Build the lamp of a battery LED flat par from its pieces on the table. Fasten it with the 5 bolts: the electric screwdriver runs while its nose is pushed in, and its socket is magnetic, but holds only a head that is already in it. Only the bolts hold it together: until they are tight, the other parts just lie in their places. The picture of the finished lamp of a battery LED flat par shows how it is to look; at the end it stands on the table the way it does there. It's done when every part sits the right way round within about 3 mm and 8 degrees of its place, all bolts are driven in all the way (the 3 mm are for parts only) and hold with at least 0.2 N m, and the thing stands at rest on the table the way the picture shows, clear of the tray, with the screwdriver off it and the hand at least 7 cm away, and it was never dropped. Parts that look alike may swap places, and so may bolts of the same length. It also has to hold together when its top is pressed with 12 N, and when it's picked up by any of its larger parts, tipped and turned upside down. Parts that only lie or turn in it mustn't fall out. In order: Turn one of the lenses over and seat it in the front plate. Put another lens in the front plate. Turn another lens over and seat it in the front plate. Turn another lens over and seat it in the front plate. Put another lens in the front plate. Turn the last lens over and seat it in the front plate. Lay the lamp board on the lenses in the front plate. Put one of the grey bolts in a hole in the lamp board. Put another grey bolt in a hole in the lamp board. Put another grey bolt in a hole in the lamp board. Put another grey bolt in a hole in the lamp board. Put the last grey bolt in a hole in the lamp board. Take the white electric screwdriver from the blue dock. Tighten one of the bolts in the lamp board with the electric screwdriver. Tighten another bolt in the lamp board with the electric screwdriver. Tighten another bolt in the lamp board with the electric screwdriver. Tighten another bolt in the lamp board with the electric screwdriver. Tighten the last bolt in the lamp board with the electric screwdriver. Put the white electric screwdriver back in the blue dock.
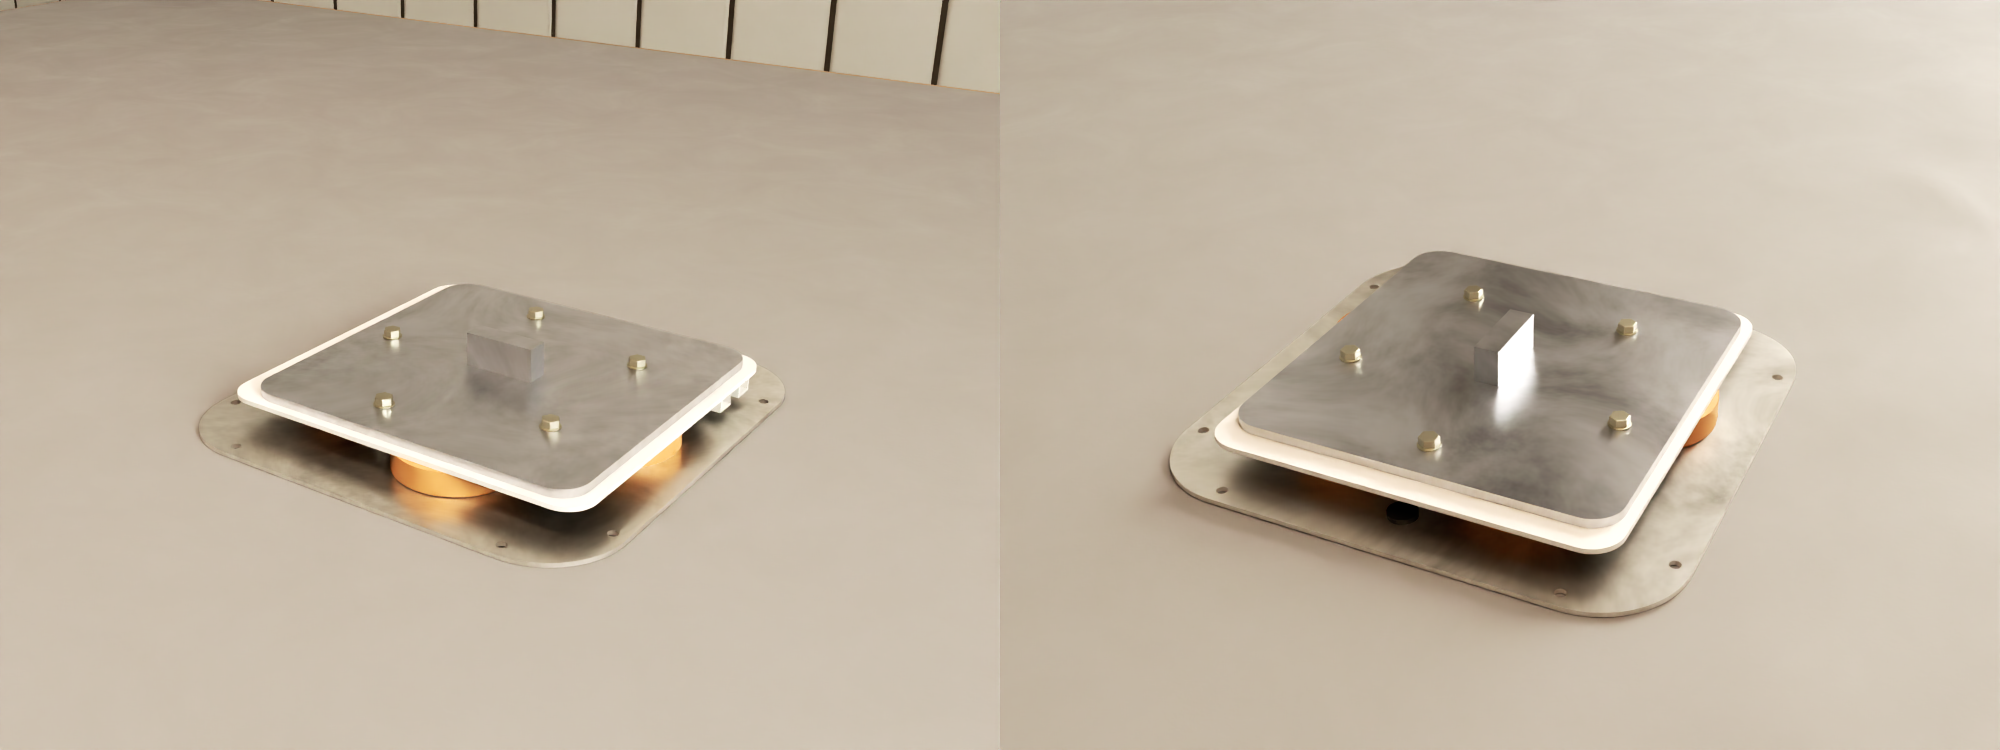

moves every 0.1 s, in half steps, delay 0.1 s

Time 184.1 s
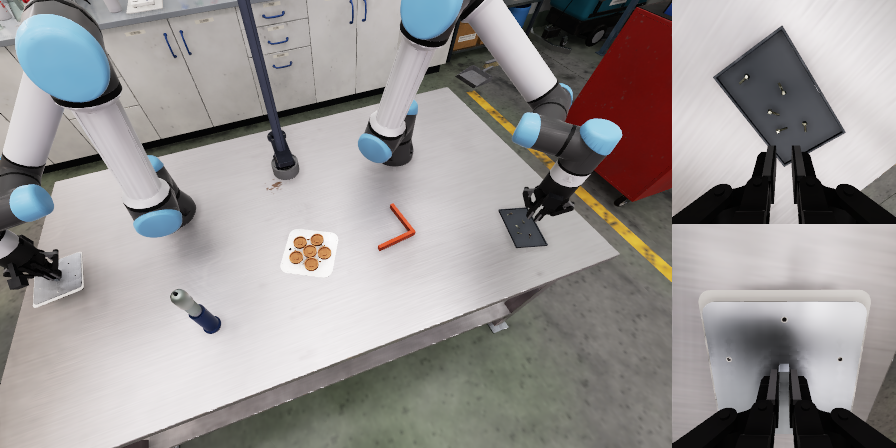C555 R292690347498600502410499455007 L638686383500600500586500449013

R592484511501516498500
R600494512500526500500
R600500512500532500500
R593500512501534498500
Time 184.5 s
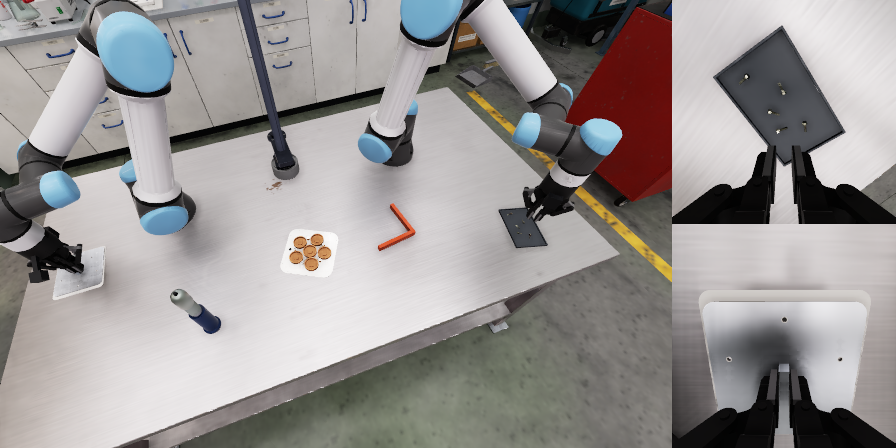C555 R312687350497600502405498470007 L638686383500600500586500449013

R590500510499534497500
R588500509498534499500 L500500500
R586500508500534500500
R590500510501536498500
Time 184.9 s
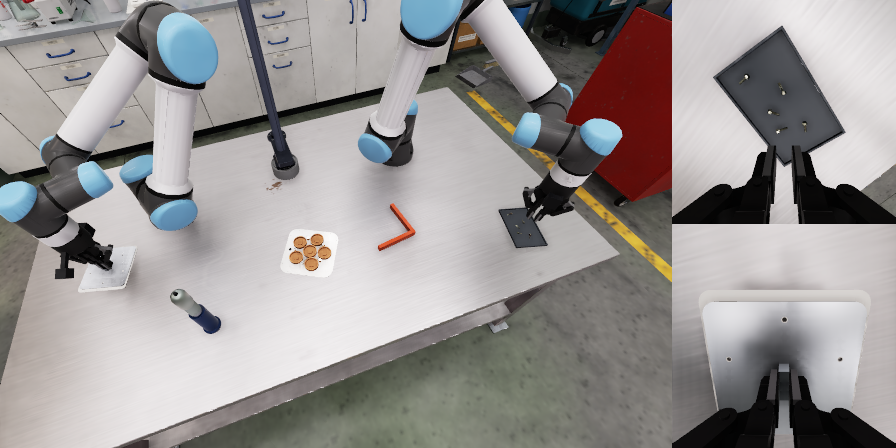C555 R331687352497600502400498495007 L638686383500600500586500449013

R588498509499536497500
R588500509498536499500
R587500511498534499500
R588502509499536497500
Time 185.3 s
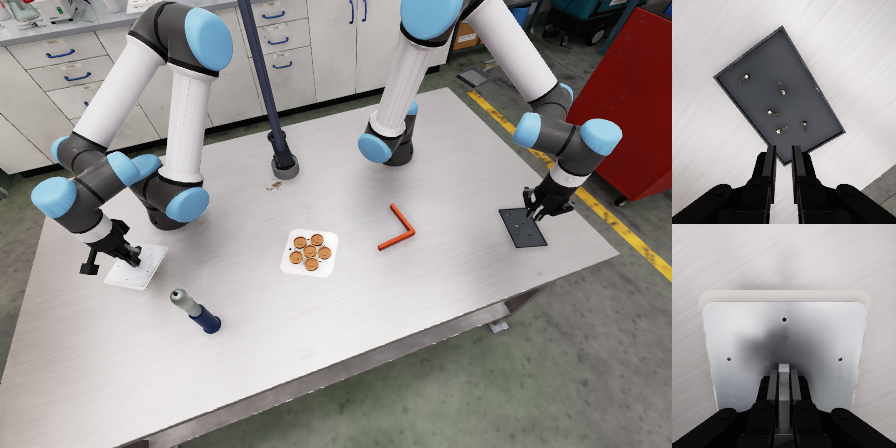C555 R351687355497600501403497522007 L638686383500600500586500449013

R588502509499536497500
R588500509501536498500
R588498509500534500500
R589500507498534499500
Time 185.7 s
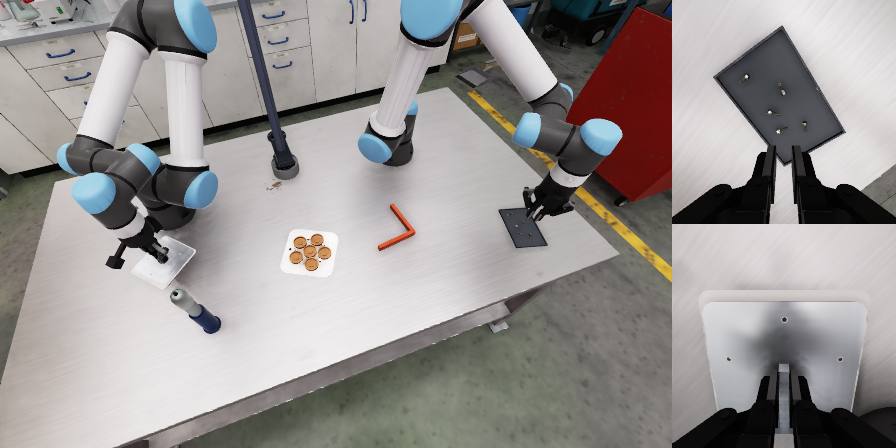C555 R370688357498600502412497547007 L638686383500600500586500449013

R590502510499536497500
R588500509499536497500
R589500507499536497500
R588500509499536497500
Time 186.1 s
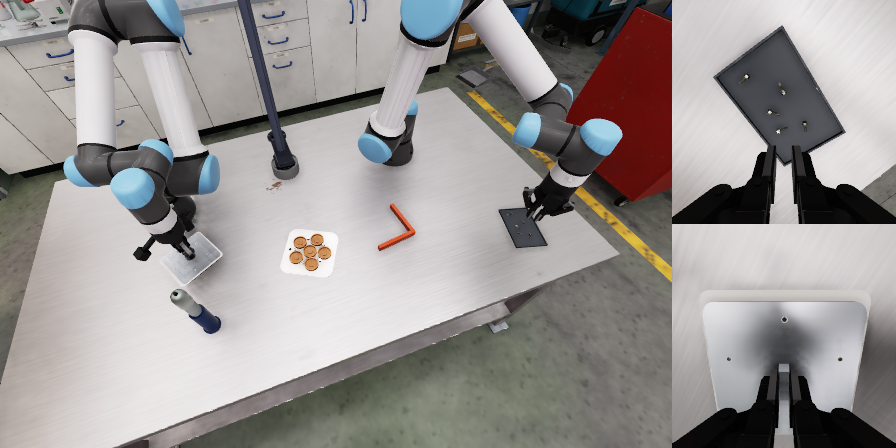C555 R389688359498600501428498569007 L638686383500600500586500449013

R588500509499534497500
R590500510499534497500
R590500510499536497500
R590500510499536497500
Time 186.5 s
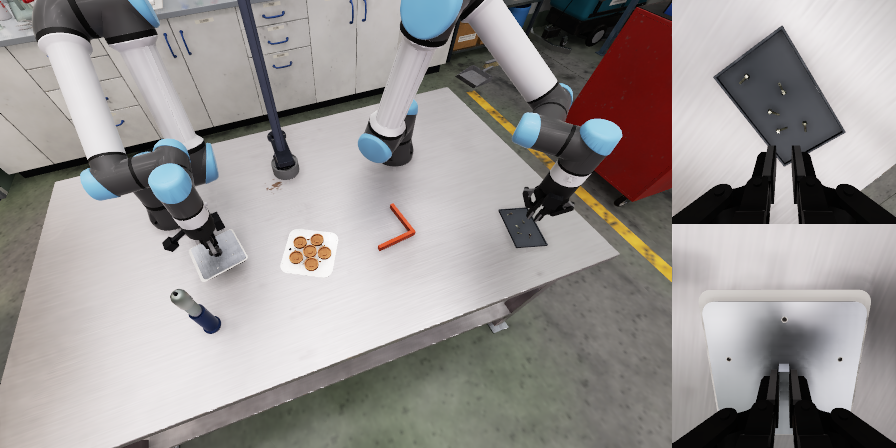C555 R408688362498600500449499586007 L638686383500600500586500449013

R590500510501536498500
R590500510501536498500
R590500510499534497500
R590500510499534497500
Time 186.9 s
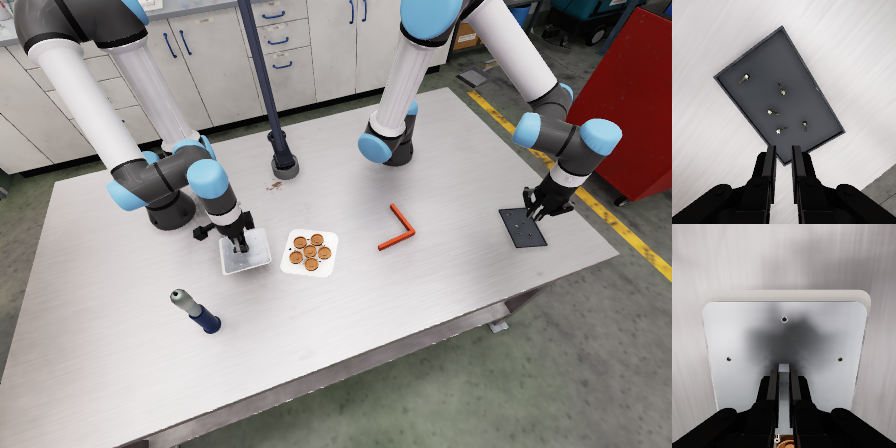C555 R428688364498600500473499596007 L638686383500600500586500449013

R590500510499536497500
R591500508499536497500
R595500509501532498500
R601500510501532498500
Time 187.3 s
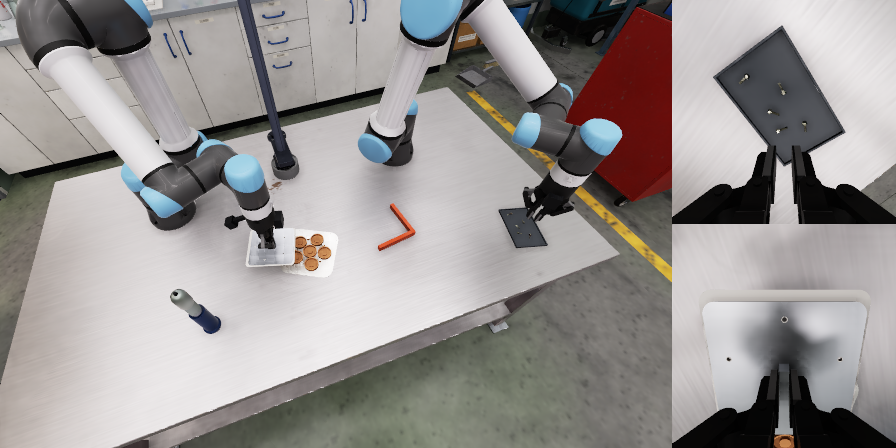C555 R447688367499600500500500600007 L638686383500600500586500449013

R599506511499526497500
R593512509499516497500
R570526508501508498500
R545540504501504498500
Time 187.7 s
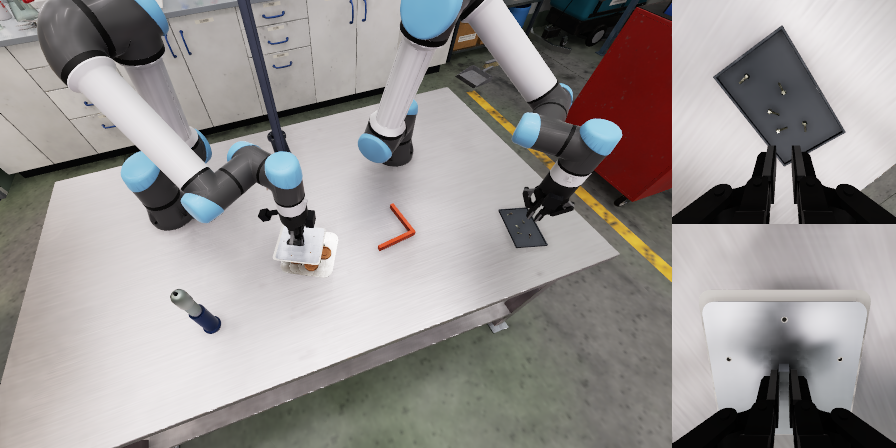C555 R468690369499600500516500599007 L638686383500600500586500449013

R522542502499502497500
R507536500
R501522498
hold
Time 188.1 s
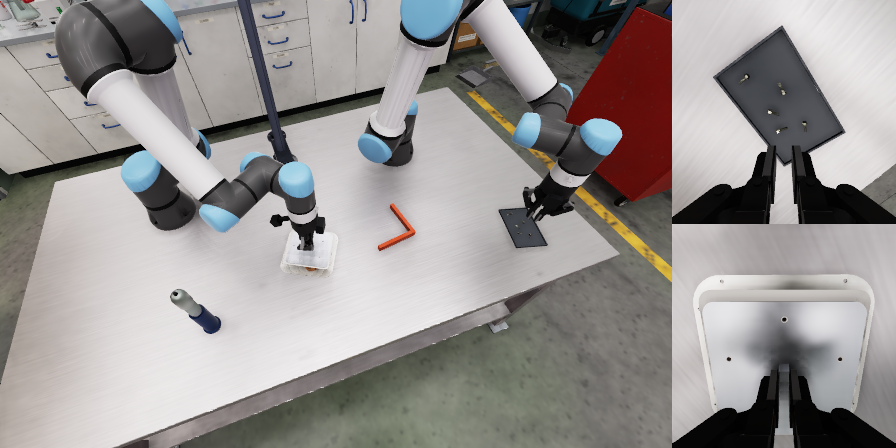C555 R471698370499600500517500599007 L638686383500600500586500449013

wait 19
R500500500
R502504501498500499500
R501506503
R500506500
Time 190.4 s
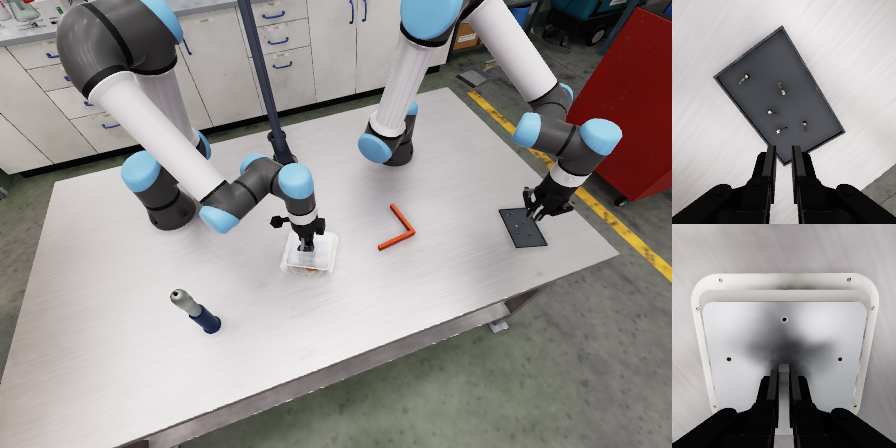C555 R472699370500600500517500599007 L638686383500600500586500449013

R500504500
R500504500
R500504500
hold
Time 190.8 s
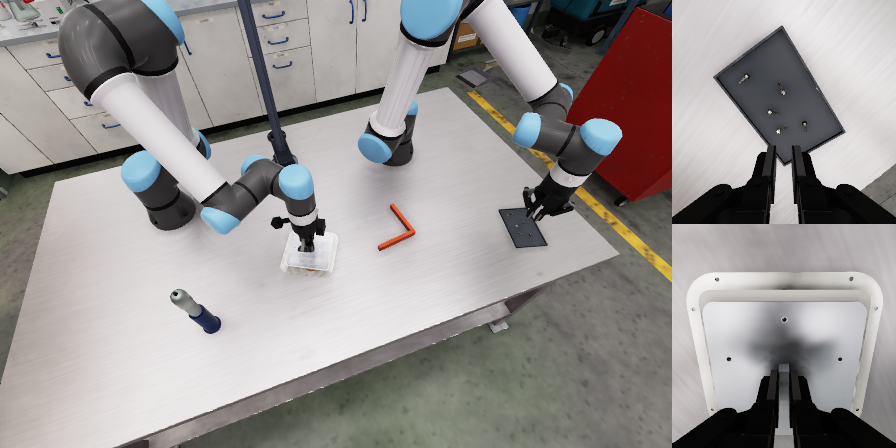C555 R472700370500600499517501599007 L638686383500600500586500449013

R500500500
R500500500
hold
hold
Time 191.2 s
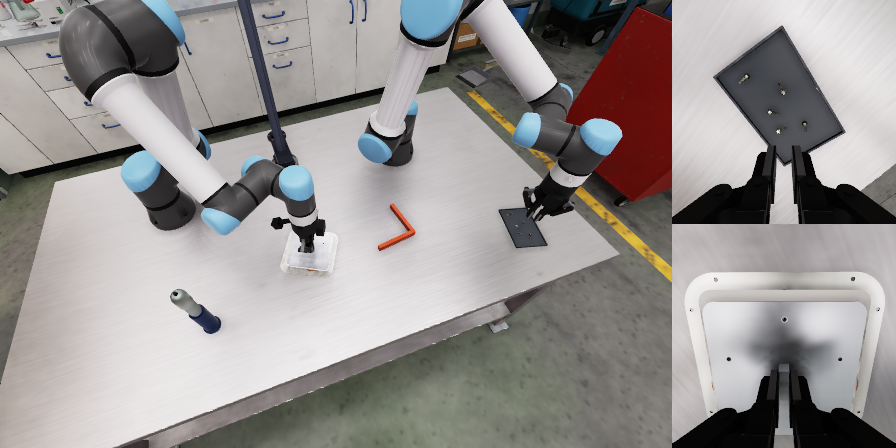C555 R472701370500600499517501599007 L638686383500600500586500449013

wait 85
L500500500500498500500
L500504500498486499500
L501508498498476496500
L501508498499468495500
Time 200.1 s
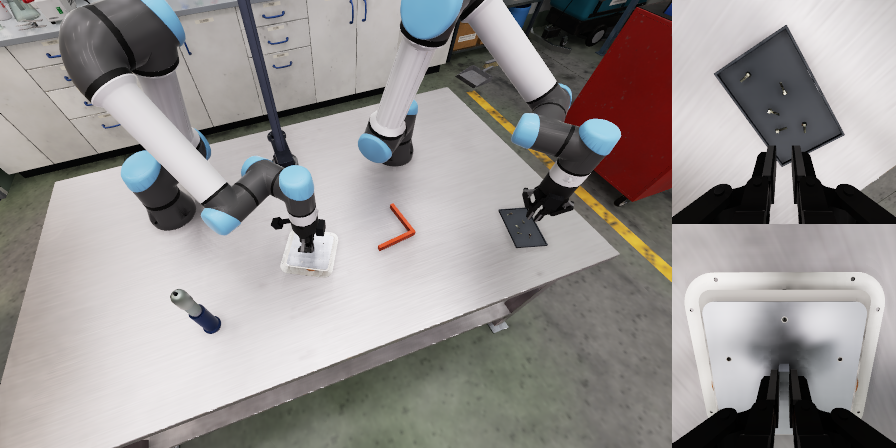C555 R472701370500600499517501599007 L638686383501600499590499456013

L501506498499464495500
L501504498498464496500
L498504499498466496500
L498506499496466495500
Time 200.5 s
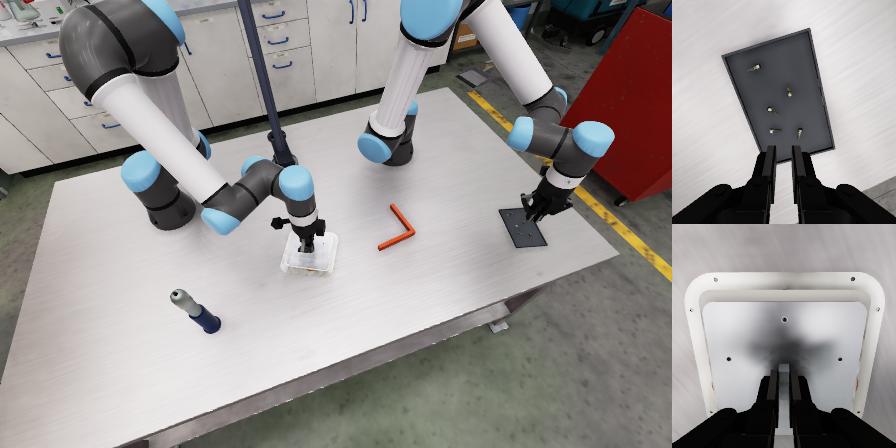C555 R472701370500600499517501599007 L639687383504600499598496481013

L501506498496464495500
L501506498496464495500
L501504498496466495500
L500504500496464495500
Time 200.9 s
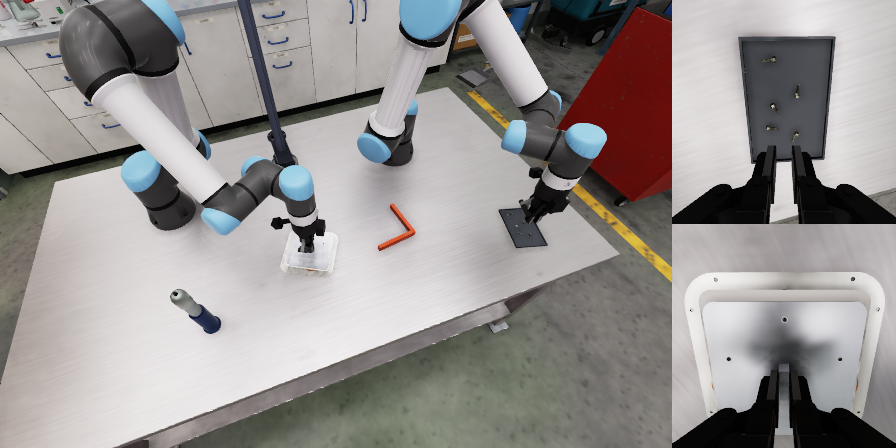C555 R472701370500600499517501599007 L638689383508600497599492508013

L500506500495464497500
L501506498495466497500
L501506498495466497500
L501506498493464496500
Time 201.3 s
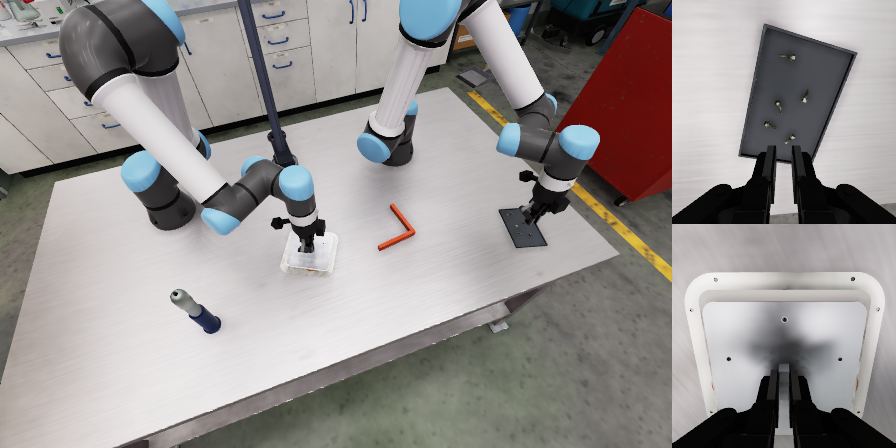C555 R472701370500600499517501599007 L639690382512599497593490534013

L500506500493464496500
L500504500495466497500
L500504500495466497500
L501506498493466496500
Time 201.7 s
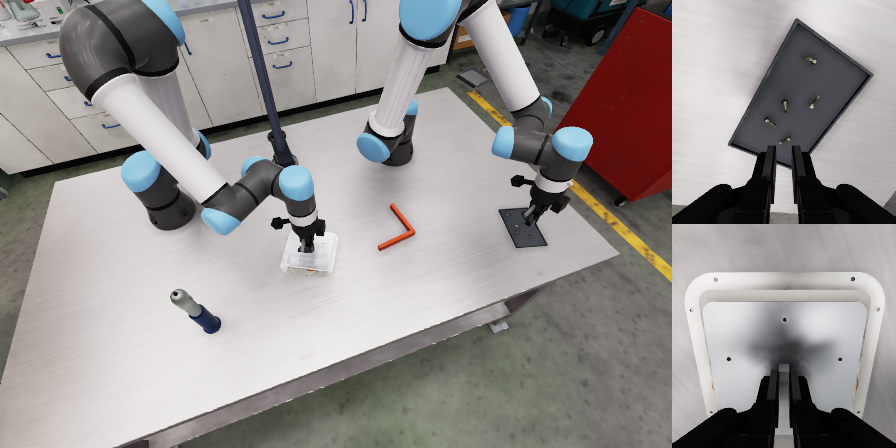C555 R472701370500600499517501599007 L639691382515599496580490559013

L499506497492466498500
L498506499492466498500
L500504500493466496500
L501504498491466495500
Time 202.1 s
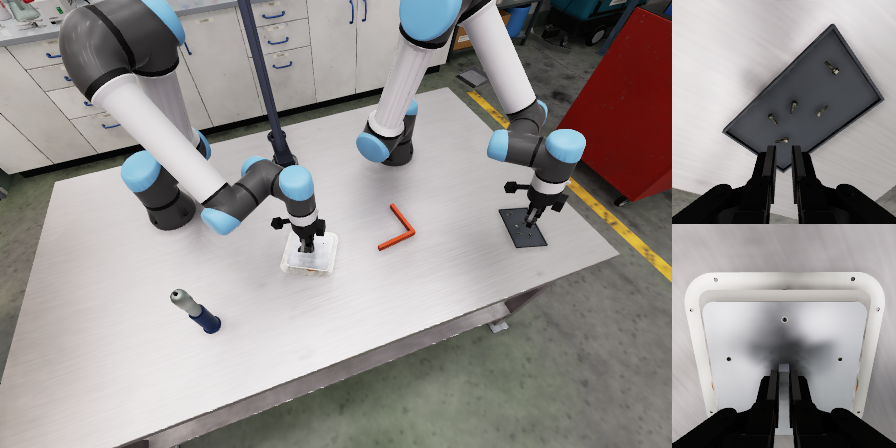C555 R472701370500600499517501599007 L639692382519598495562492578013

L501506498490466497500
L500508500489466498500
L500508500490466497500
L499512497492470498500
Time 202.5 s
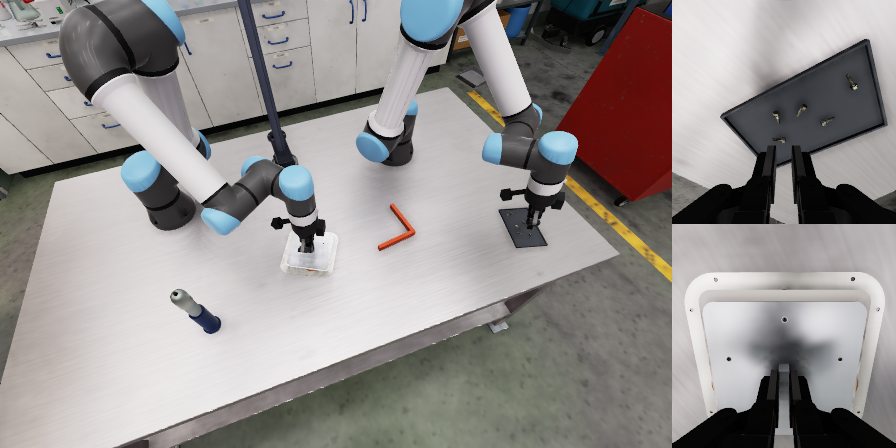C555 R472701370500600499517501599007 L639694382523597493539497592013

L499520497494476499500
L500528500496486500500
L500528500
L500516500
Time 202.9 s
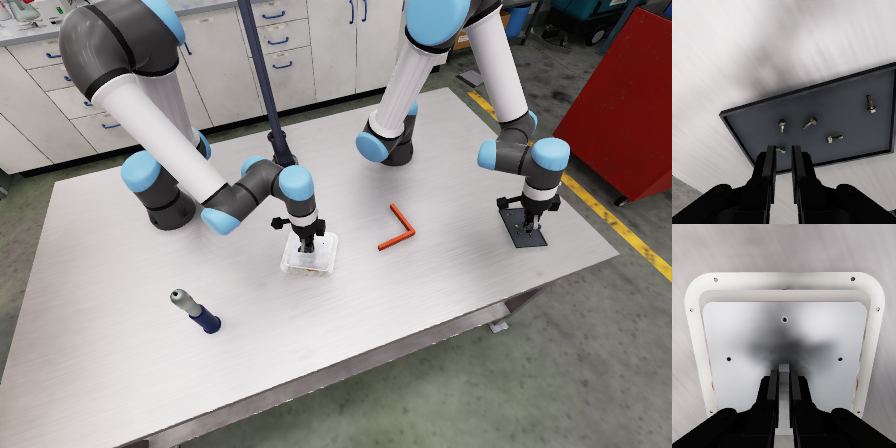C555 R472701370500600499517501599007 L639698381525597493525501597013

hold
L500500500
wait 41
L501504498500502500500
L502508497500504500500
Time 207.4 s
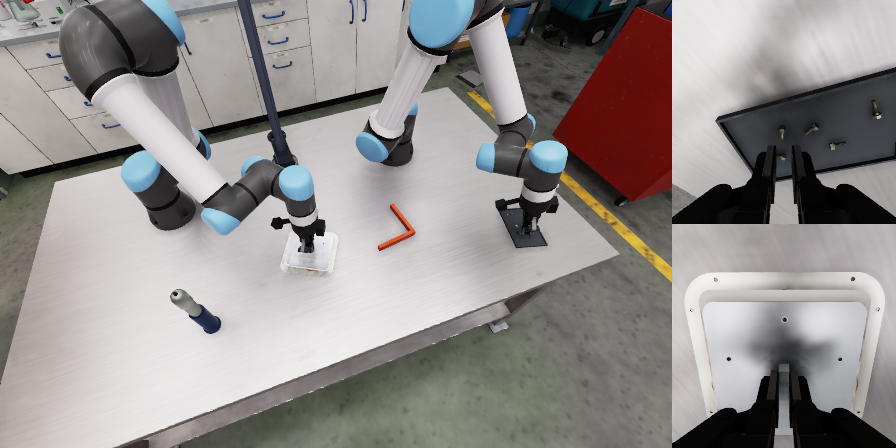C555 R472701370500600499517501599007 L639700381525597493525501597013

L501510498500504500500
L501510498
L500508500
L500508500
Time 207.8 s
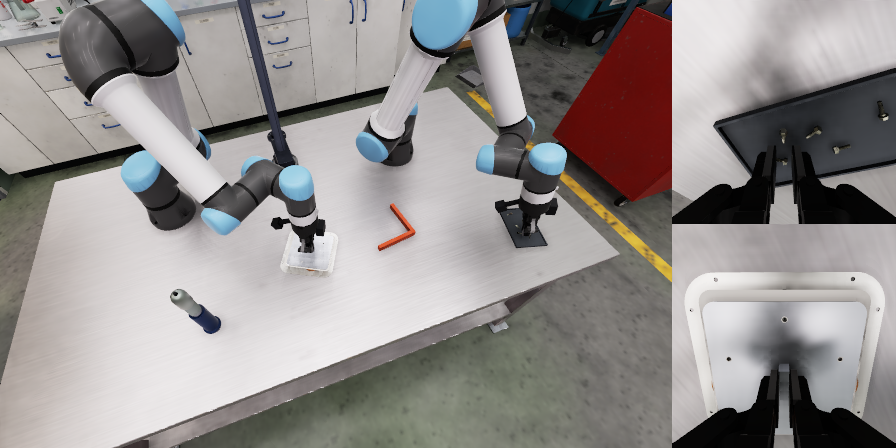C555 R472701370500600499517501599007 L639702381525597492527501596013

L500506500
L500506500
L500504500
hold
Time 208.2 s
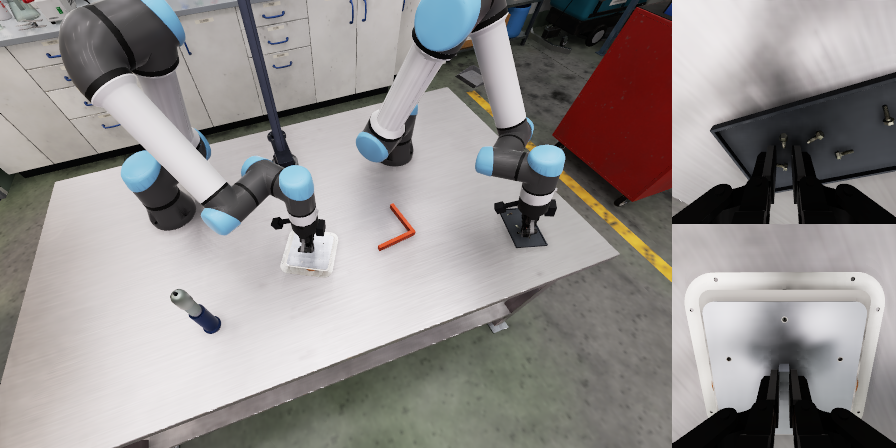C555 R472701370500600499517501599007 L639703381525597492527501596013

L500502500
L500504500
L500500500
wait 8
L500502500500500500487
hold
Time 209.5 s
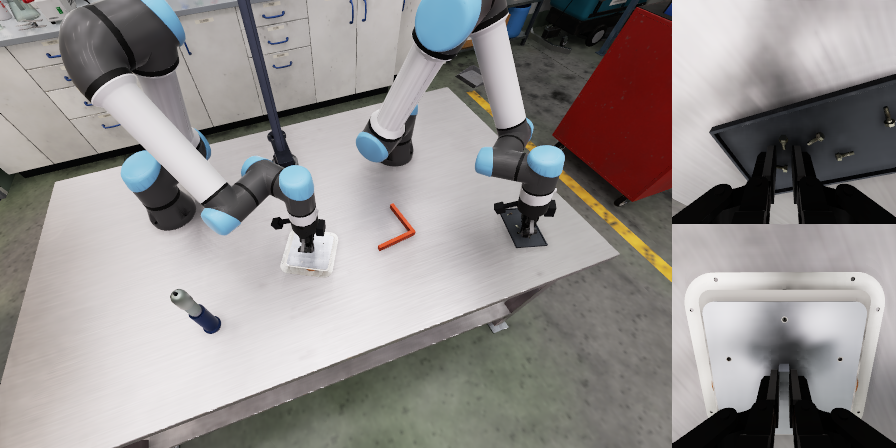C555 R472701370500600499517501599007 L639703381525597492527501596013

hold
hold
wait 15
R500500500500500500517 L500498500
L500486500
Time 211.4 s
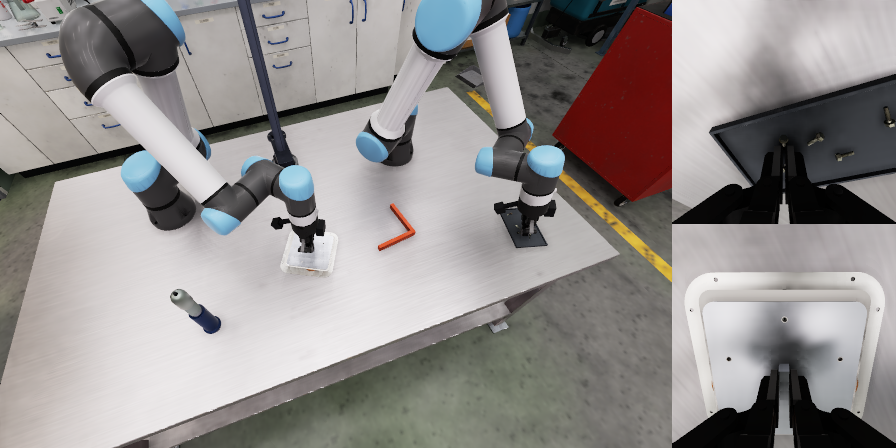C555 R472701370500600499517501599007 L639703381524597492527501596002

L496468500
L480454495
R500498500 L461448488502500504500
R500484500 L434464481504500512500
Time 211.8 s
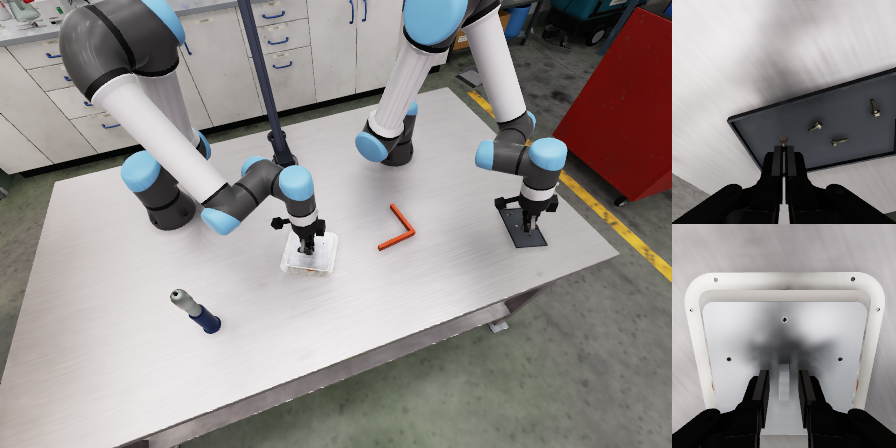C555 R472700370500600499517501599024 L636696380524597492527501596002

R501468498500500500490 L411484477506500520500
R508456495500496500500 L402496473508500526500
R512454491500490500500 L403500474509500531500
R512464491500480500500 L405502475510500537500
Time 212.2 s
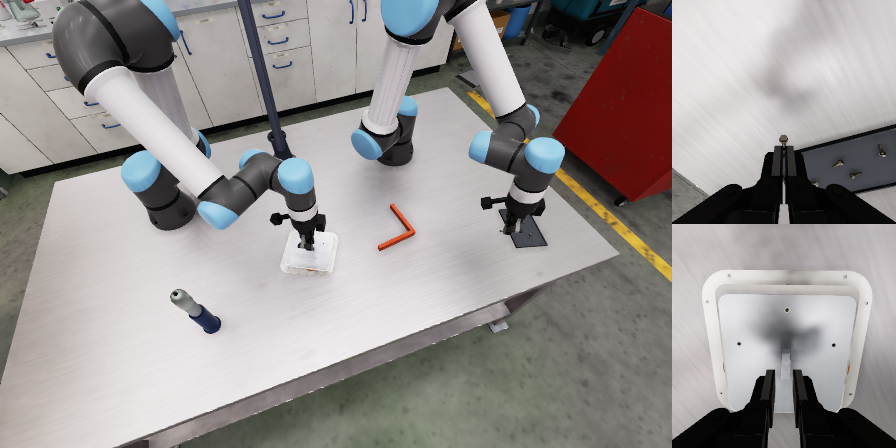C555 R473693369501600499515501599014 L617692375510599497527500596002

R511478493500472500500 L403500474510500537500
R509488494500466500500 L405500475510502537500
R509490494501464498500 L404500477510502537500
R508492495501464498500 L404500477509500538500
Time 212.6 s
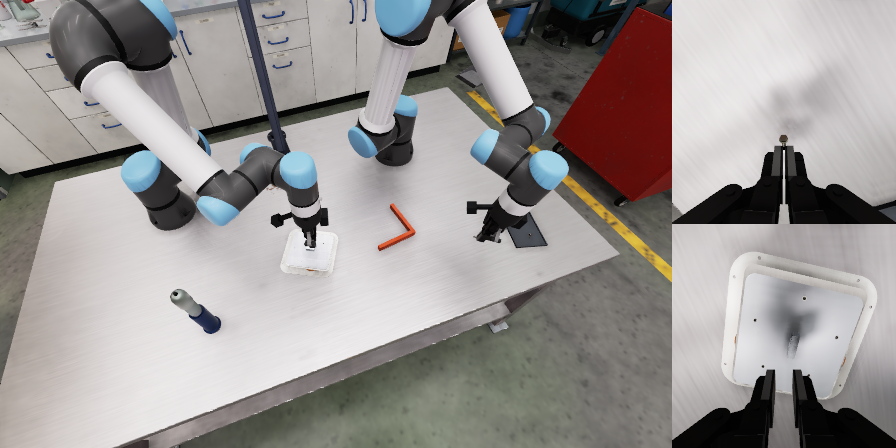C555 R475688368501600499492501600014 L596692369484599505528500596002

R507494497498466499500 L404498477510498537500
R508494495498466499500 L404500477510500537500
R508494495500464500500 L407498476510500537500
R508494495500464500500 L407500476509500538500
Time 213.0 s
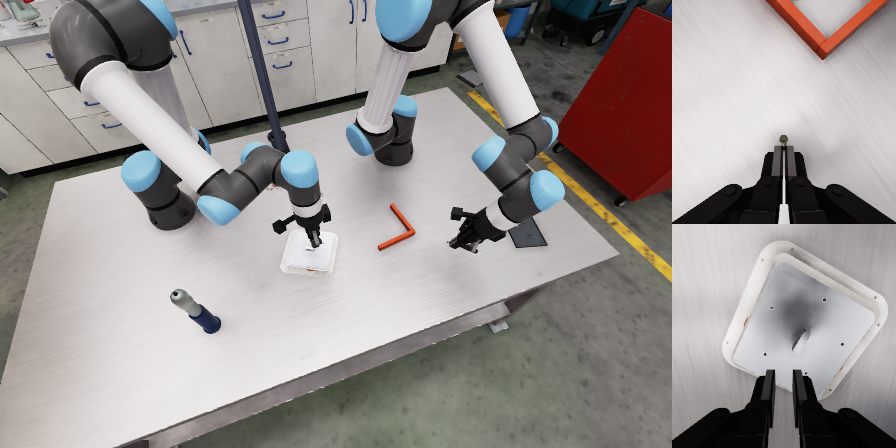C555 R477687367502600499466502594014 L575692364459591512528500596002

R508494495498466499500 L405500475509500538500
R509494494498466499500 L405500475510500537500
R509494494498464499500 L408498474510498537500
R508494495498464499500 L408498474510498537500
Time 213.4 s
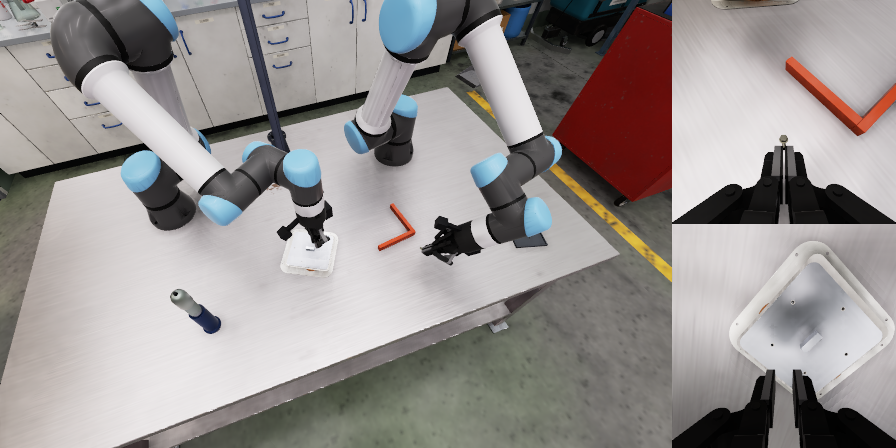C555 R478685365502600498442503581014 L554691359437576519528499596002

R508494495500466500500 L406500473509500538500
R509494494500466500500 L404500472509500536500
R509494494498466499500 L403498474510498534500
R508494495498464499500 L402498476507498530500
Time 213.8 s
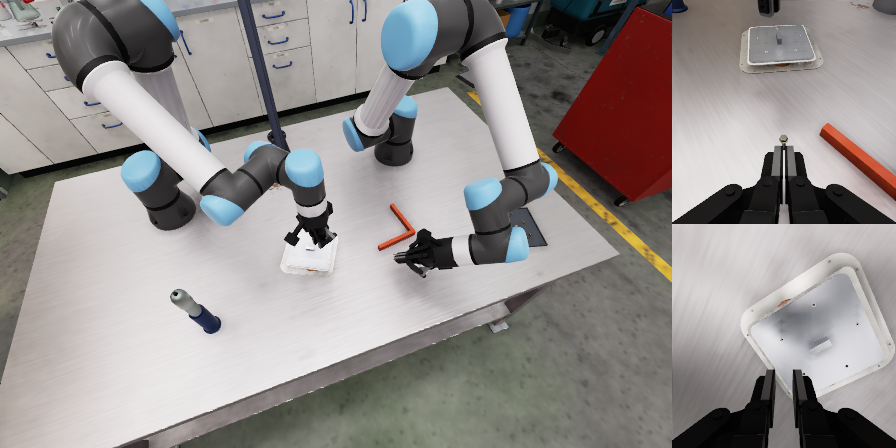C555 R480684364503600498422503563014 L534691353421556523528500596002

R508494495498464499500 L403500479506498525500
R508494495498466499500 L413500489502498515500
R508494495498466499500 L425502501500500507500
R508494495500466500500 L445502506
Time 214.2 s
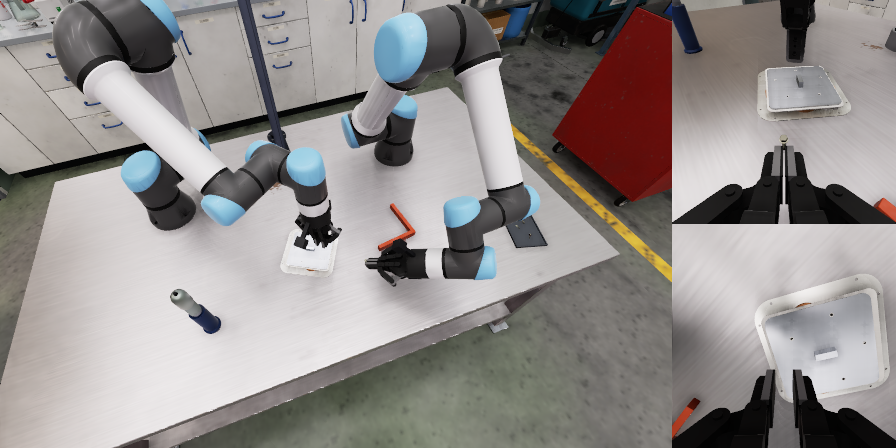C555 R482683363504600498408504540014 L514690350413543525528500596002

R508494495500464500500 L463502508
R508494495498464499500 L482500506
R508494495498466499500 L495500501
R509494494498466499500 L500500500
